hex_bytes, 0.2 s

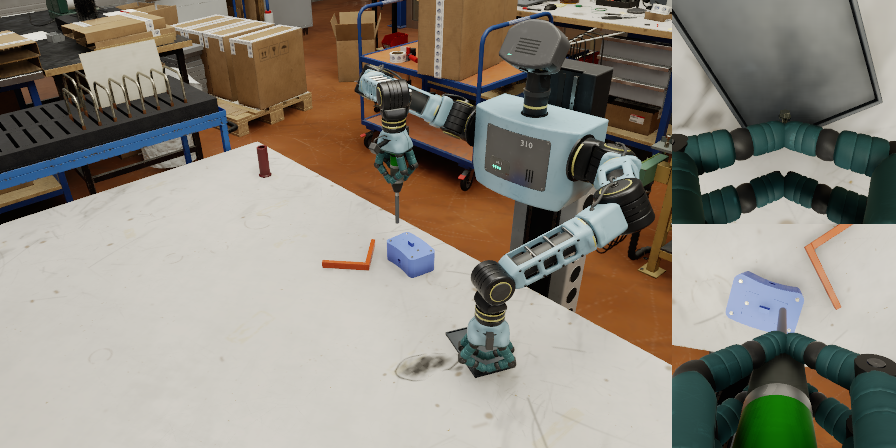R 114 666 1347, 3 100 2, -75 1 66, 0, tips 20 -4 125, 19 6 126, -19 9 128, -19 -15 130. L 263 910 909, 0 100 -3, 99 0 -17, 0, tips 19 5 109, 19 -5 109, -19 -5 109, -19 6 109. Base. Camera 929, -3 51 86, 100 6 0

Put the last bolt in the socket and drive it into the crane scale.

800800800800800800FFF800800800800800800800800800800800800800800800800800800FFF8007F37F380080F7F580080F7F48007F37F3800800800
